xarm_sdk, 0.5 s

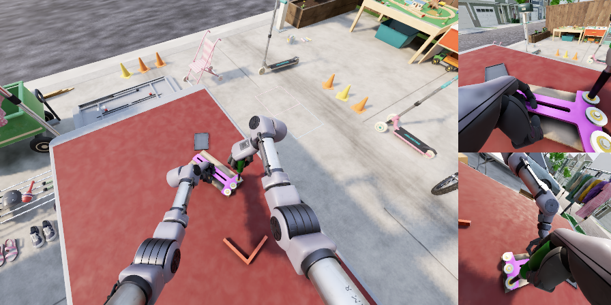R 601 -49 927, -4 0 -100, -12 99 1, 19, tips 15 32 123, 22 67 125, 5 67 125, -12 43 56, -28 40 51. L 621 78 777, -12 -49 -86, -99 10 9, 5, tips 16 -32 108, 22 -60 109, 5 -44 74, -11 -40 66, -27 -38 59. Base. Head 0 58. Camera 229 0 1627, 53 0 -85, 0 -100 0
right.set_servo_cartesian([601.2, -48.9, 927.4, 179.5, -2.3, -173.1])
right.set_gripper_position(172)
right.move_thumb(15.1, 32.4, 123.4)
right.move_index(22.2, 66.6, 125.0)
right.move_middle(5.0, 67.1, 125.1)
right.move_ring(-11.7, 42.5, 55.8)
right.move_little(-27.8, 40.3, 50.6)
left.set_servo_cartesian([620.5, 78.5, 777.1, 174.2, -30.1, -92.7])
left.set_gripper_position(43)
left.move_thumb(15.9, -32.0, 108.3)
left.move_index(22.1, -60.2, 109.5)
left.move_middle(5.0, -43.5, 74.0)
left.move_ring(-11.3, -39.9, 65.8)
left.move_little(-27.0, -37.6, 59.2)
base.move(0.0, 0.0, 0.0)
head.move(-0.1, 58.0)

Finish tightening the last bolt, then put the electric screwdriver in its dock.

right.set_servo_cartesian([600.4, -49.7, 925.9, 179.8, -2.4, -173.0])
right.set_gripper_position(41)
right.move_thumb(19.5, 61.3, 111.4)
right.move_index(21.3, 50.8, 120.1)
right.move_middle(5.0, 50.9, 118.2)
right.move_ring(-11.6, 42.6, 55.7)
right.move_little(-27.4, 39.5, 51.4)
left.set_servo_cartesian([620.2, 78.3, 777.0, 174.2, -30.1, -92.7])
left.set_gripper_position(45)
left.move_thumb(15.9, -31.9, 108.3)
left.move_index(22.2, -60.2, 109.5)
left.move_middle(5.0, -43.5, 74.1)
left.move_ring(-11.4, -39.9, 65.8)
left.move_little(-27.1, -37.6, 59.3)
base.move(-0.1, -0.2, 0.0)
head.move(0.1, 58.0)
